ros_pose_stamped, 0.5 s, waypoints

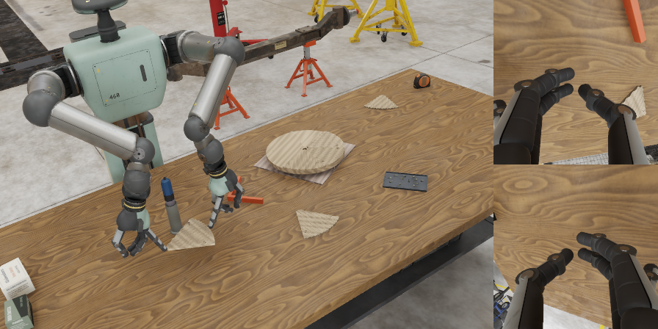R 594 -232 875, 0 -33 -94, -4 94 -33, 5, tips 0 -12 145, 23 10 147, 0 10 146, -23 98 133. L 578 119 860, -1 19 -98, -6 98 19, 6, tips 0 13 145, 23 -11 146, 0 -11 146, -23 -100 132. Base. Camera 1723 -382 1801, -76 38 -53, 50 86 -11
right_pose: {position: {x: 0.5941, y: -0.2323, z: 0.8752}, orientation: {x: 0.018, y: -0.986, z: 0.169, w: 0.001}}
right_gripper: {position: 0.0052}
right_thumb: {thumb_x: 0.0000, thumb_y: -0.0124, thumb_z: 0.1448}
right_index: {index_x: 0.0230, index_y: 0.0105, index_z: 0.1465}
right_middle: {middle_x: 0.0000, middle_y: 0.0104, middle_z: 0.1463}
right_ring: {ring_x: -0.0230, ring_y: 0.0980, ring_z: 0.1334}
left_pose: {position: {x: 0.5780, y: 0.1189, z: 0.8604}, orientation: {x: 0.031, y: -0.995, z: -0.097, w: 0.002}}
left_gripper: {position: 0.0058}
left_thumb: {thumb_x: 0.0000, thumb_y: 0.0126, thumb_z: 0.1448}
left_index: {index_x: 0.0230, index_y: -0.0108, index_z: 0.1463}
left_middle: {middle_x: 0.0000, middle_y: -0.0109, middle_z: 0.1463}
left_ring: {ring_x: -0.0230, ring_y: -0.0997, ring_z: 0.1319}
base: {forward: 0.0000, left: 0.0000, turn_left: 0.000}

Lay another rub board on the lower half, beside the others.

right_pose: {position: {x: 0.5944, y: -0.2230, z: 0.8770}, orientation: {x: 0.024, y: -0.986, z: 0.164, w: 0.000}}
right_gripper: {position: 0.0048}
right_thumb: {thumb_x: 0.0000, thumb_y: -0.0122, thumb_z: 0.1451}
right_index: {index_x: 0.0230, index_y: 0.0108, index_z: 0.1467}
right_middle: {middle_x: 0.0000, middle_y: 0.0108, middle_z: 0.1465}
right_ring: {ring_x: -0.0230, ring_y: 0.1129, ring_z: 0.1164}
left_pose: {position: {x: 0.5778, y: 0.1187, z: 0.8604}, orientation: {x: 0.026, y: -0.996, z: -0.090, w: 0.002}}
left_gripper: {position: 0.0056}
left_thumb: {thumb_x: 0.0000, thumb_y: 0.0129, thumb_z: 0.1444}
left_index: {index_x: 0.0230, index_y: -0.0109, index_z: 0.1462}
left_middle: {middle_x: 0.0000, middle_y: -0.0110, middle_z: 0.1462}
left_ring: {ring_x: -0.0230, ring_y: -0.1138, ring_z: 0.1147}
base: {forward: -0.0265, left: 0.0869, turn_left: 0.248}
